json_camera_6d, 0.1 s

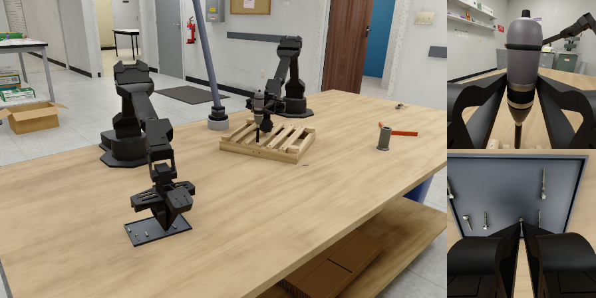R -142 194 848, 0 92 38, 84 -21 50, 2. L 126 -142 1231, -38 28 -88, -93 -14 35, 35. Camera 512, 0 -93 -37
{"right": {"position": [-0.142, 0.194, 0.848], "rotation": [-0.544, -0.320, 0.775, 0.839, -0.205, 0.504], "gripper": 0.002}, "left": {"position": [0.126, -0.142, 1.231], "rotation": [0.025, -0.949, -0.314, -0.926, -0.140, 0.351], "gripper": 0.035}}

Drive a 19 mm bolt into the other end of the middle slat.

{"right": {"position": [-0.143, 0.191, 0.849], "rotation": [-0.544, -0.329, 0.772, 0.839, -0.207, 0.503], "gripper": 0.000}, "left": {"position": [0.126, -0.141, 1.231], "rotation": [0.024, -0.949, -0.315, -0.926, -0.140, 0.351], "gripper": 0.025}}
